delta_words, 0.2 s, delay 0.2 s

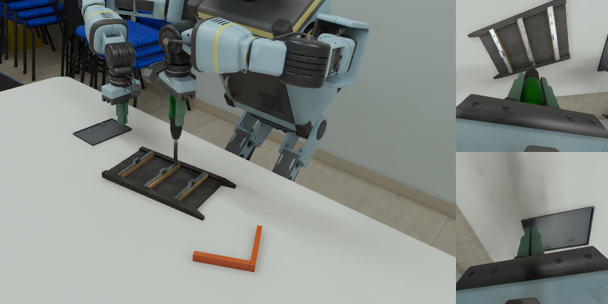R -272 667 1307, 0 100 0, -61 0 -80, 2. L -90 538 1087, 0 100 1, -52 -1 85, 31. Base. Camera 1461, 4 50 87, 100 -8 0

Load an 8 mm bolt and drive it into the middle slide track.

R right 0 tipaway 0 close 2 L up 2 tipaway 0 close 31 B500500500
